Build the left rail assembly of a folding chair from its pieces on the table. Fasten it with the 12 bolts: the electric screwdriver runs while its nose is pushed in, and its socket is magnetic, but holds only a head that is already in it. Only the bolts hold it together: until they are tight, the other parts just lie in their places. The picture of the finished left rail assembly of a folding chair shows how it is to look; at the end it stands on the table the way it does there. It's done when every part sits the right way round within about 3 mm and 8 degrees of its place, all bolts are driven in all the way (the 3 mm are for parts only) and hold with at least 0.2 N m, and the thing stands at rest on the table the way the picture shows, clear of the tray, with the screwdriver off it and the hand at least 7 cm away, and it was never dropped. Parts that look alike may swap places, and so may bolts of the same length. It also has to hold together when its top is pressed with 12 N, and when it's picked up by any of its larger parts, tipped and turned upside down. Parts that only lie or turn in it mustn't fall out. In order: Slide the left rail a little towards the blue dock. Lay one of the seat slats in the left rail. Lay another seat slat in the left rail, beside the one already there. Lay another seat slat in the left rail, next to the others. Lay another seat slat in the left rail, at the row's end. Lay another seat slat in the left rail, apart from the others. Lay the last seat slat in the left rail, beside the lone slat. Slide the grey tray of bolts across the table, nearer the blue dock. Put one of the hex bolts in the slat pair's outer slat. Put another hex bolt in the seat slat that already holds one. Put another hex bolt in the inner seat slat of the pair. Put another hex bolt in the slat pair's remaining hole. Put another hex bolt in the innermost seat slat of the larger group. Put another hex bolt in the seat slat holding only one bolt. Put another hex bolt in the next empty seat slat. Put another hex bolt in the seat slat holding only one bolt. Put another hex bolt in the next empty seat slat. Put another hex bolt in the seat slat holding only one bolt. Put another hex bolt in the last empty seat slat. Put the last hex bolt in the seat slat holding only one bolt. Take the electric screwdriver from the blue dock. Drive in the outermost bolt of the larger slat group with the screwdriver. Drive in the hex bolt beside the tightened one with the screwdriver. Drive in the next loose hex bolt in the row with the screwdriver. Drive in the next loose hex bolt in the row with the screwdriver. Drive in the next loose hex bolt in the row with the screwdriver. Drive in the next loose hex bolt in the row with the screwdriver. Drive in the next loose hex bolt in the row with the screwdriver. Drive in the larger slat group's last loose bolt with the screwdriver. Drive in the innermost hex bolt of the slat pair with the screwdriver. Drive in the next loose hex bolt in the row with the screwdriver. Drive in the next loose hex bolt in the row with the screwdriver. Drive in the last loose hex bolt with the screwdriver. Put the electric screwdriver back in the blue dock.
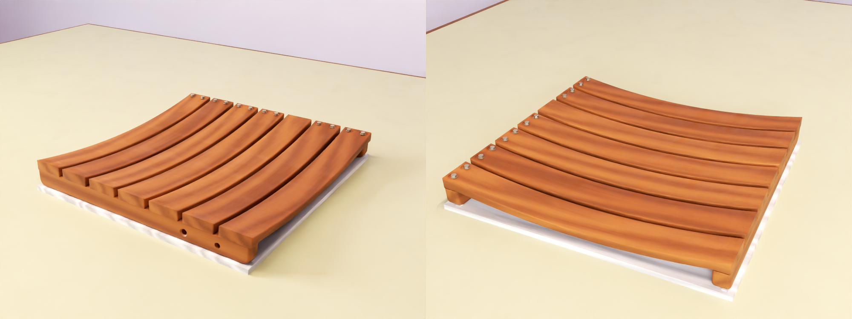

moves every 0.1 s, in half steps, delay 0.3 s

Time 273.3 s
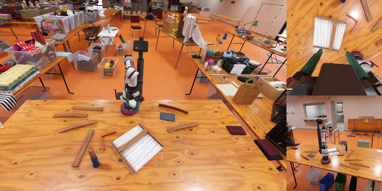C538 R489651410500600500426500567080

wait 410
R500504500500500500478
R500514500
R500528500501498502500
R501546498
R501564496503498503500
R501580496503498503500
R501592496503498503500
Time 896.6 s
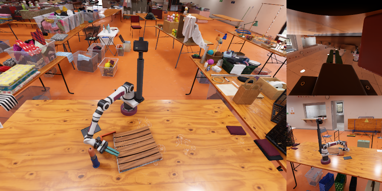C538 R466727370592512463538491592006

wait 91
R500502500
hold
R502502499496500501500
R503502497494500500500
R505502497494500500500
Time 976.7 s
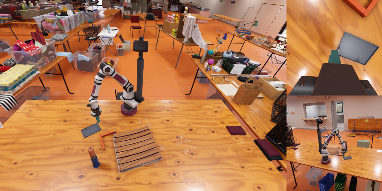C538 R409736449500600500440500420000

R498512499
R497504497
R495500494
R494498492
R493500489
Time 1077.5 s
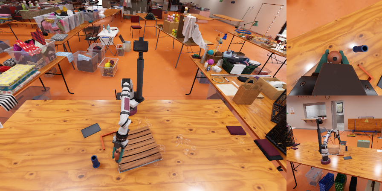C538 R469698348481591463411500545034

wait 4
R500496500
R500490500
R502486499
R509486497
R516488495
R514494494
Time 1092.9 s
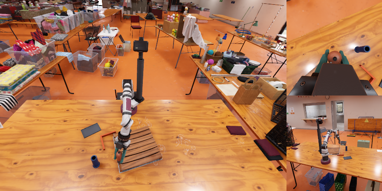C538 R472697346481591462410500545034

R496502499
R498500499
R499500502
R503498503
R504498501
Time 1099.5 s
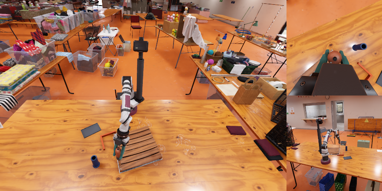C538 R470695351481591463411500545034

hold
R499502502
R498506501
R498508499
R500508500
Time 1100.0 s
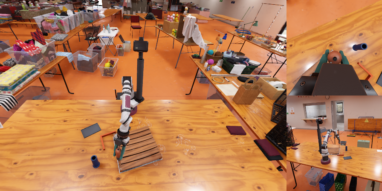C538 R470696351481591463411500545034

R500508500
hold
R500506500
R502502501
R502498501
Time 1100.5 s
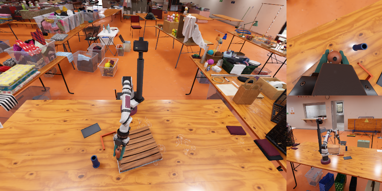C538 R470697351481591463410500545034

hold
hold
hold
hold
hold
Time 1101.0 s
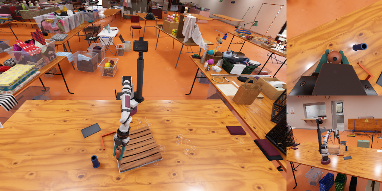C538 R470696351481591463411500545034

R500504500
R500508500
R500510500
hold
R500508500
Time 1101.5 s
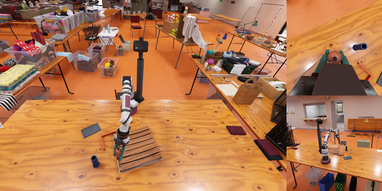C538 R470696351481591463411500545034

R500504500
R500500500
R500496500
R500496500
hold
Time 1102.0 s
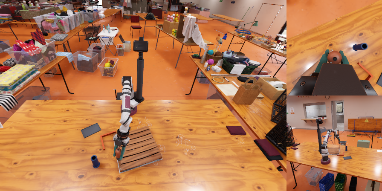C538 R470697351481591463411500545034

hold
hold
hold
hold
R500496500
R499494502
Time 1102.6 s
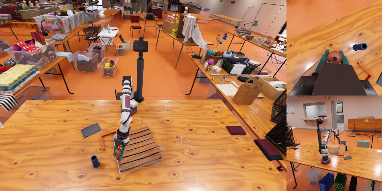C538 R470696351481591463411500545034

hold
hold
hold
hold
R500502500
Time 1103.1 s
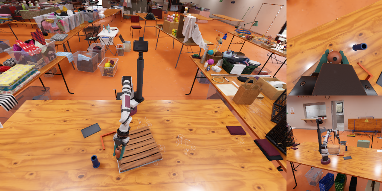C538 R470696351481591463411500545034

R500504500
R500504500
R500502500
hold
hold
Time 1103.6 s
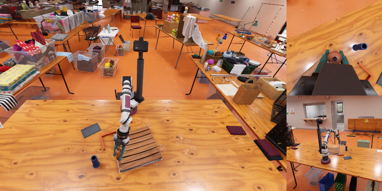C538 R470697351481591463411500545034

R500500500
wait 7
R499504502
R500506500
R500508500
R500508500
R499508502
hold
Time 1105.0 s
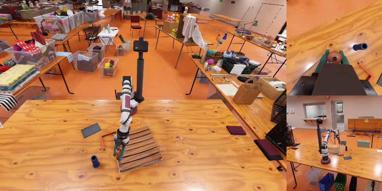C538 R470697351481591463411500545034

hold
R500506500
hold
hold
hold
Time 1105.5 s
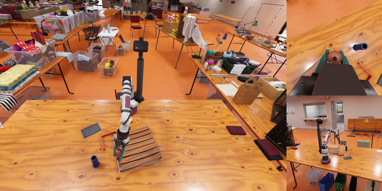C538 R470697351481591462411500545034

hold
hold
R499508502
hold
hold
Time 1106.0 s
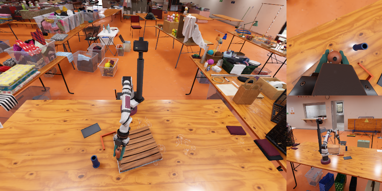C538 R470697351481591463411500545034

hold
R500508500
hold
hold
hold
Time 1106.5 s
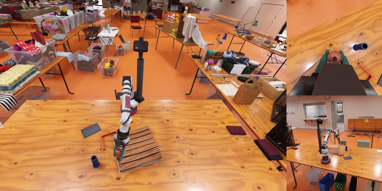C538 R470698351481591462411500545034

hold
hold
hold
hold
hold
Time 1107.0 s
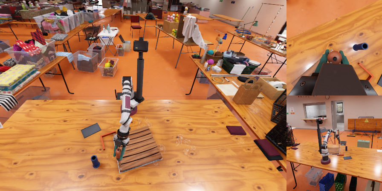C538 R470698351481591462411500545034

hold
hold
hold
hold
hold
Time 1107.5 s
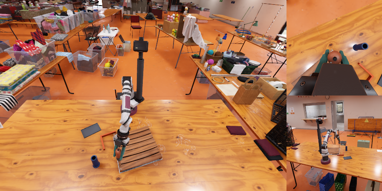C538 R470698351481591462411500545034

R500506500
hold
R500508500
hold
hold
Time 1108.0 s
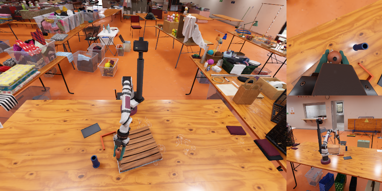C538 R470698351481591463411500545034

R499506502
hold
hold
R500508500
hold
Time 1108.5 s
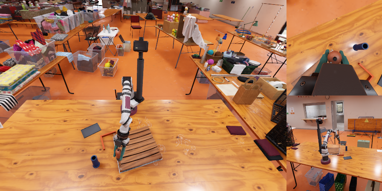C538 R470698351481591462411500545034

hold
hold
R500508500
hold
hold
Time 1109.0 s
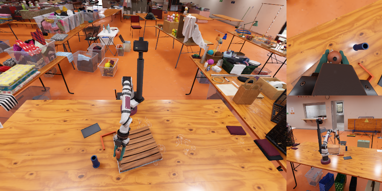C538 R470699351481591462411500545034

hold
hold
R500508500
hold
R500508500
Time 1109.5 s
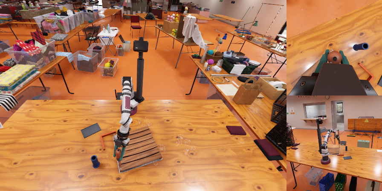C538 R470699351481591463411500545034

R500508500
hold
R498508501
R498508501
hold
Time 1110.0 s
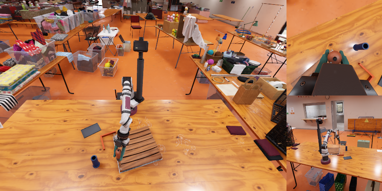C538 R470699351481591463411500545034

hold
hold
hold
hold
R500504500
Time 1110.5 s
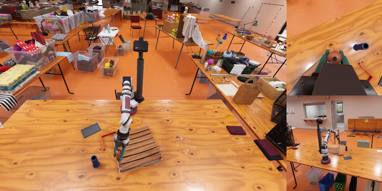C538 R470699351482591462410500545034

R500496500
R498492501
R498496501
hold
hold
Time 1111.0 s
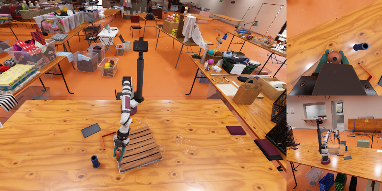C538 R470698351481591463411500545034

hold
hold
hold
hold
hold
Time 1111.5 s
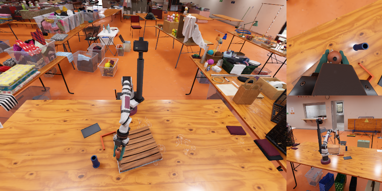C538 R470698351482591462411501545034

hold
hold
hold
hold
hold
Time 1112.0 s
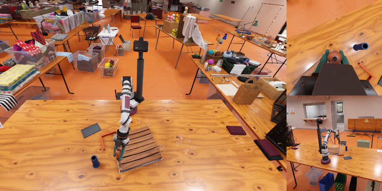C538 R470698351482591462411501545034

hold
hold
hold
hold
hold
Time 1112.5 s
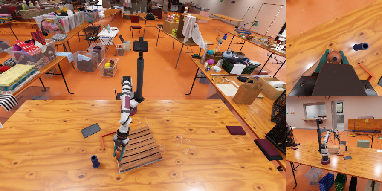C538 R470698351482591462411501545034

hold
hold
hold
hold
hold
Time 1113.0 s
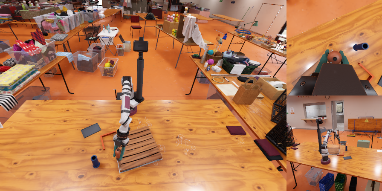C538 R470698351482591462411501545034

hold
hold
hold
hold
hold
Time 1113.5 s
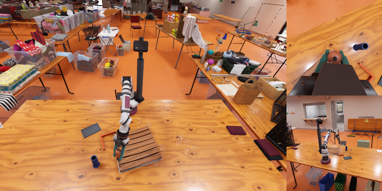C538 R470698351482591462411501545034

hold
hold
hold
hold
hold
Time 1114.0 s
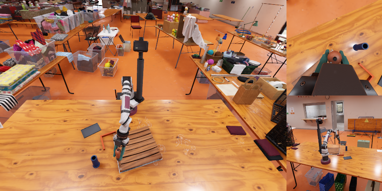C538 R470698351482591462411501545034

hold
hold
hold
hold
hold
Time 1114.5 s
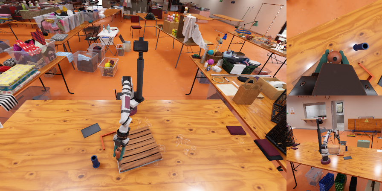C538 R470698351482591462411501545034

hold
hold
hold
hold
hold
